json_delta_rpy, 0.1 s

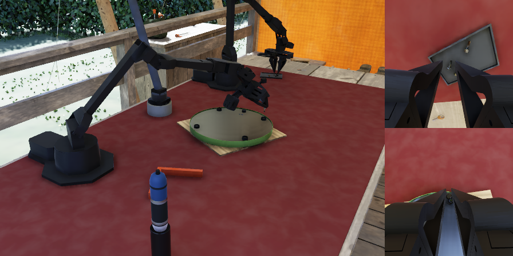R 404 111 83, 33 55 -77, 86 -51 0, 8. L 215 712 37, 0 0 -100, -98 19 0, 20. Camera 879 -1085 589, -50 75 -43, 83 55 0

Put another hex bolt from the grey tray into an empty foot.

{"right": {"position": {"x": -0.3, "y": -0.3, "z": -3.0}, "grip": 0.06}, "left": {"position": {"x": -0.2, "y": 0.2, "z": -3.4}}}
